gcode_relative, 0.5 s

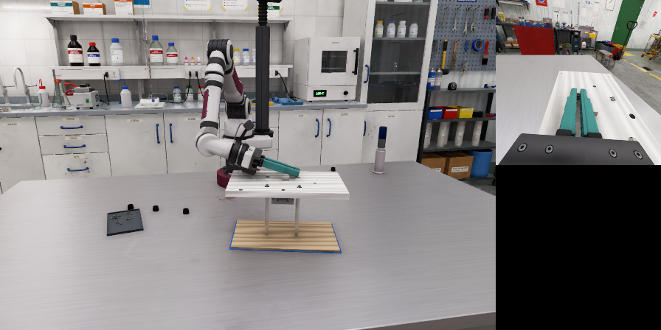R 434 91 173, 28 92 -29, 96 -29 0, 6. Camera 1274 -168 449, -95 15 -28, 16 99 -1

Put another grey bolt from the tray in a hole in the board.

G91 G1 X0.0 Y0.0 Z0.0 A0.0 B0.0 C0.0 S21.5
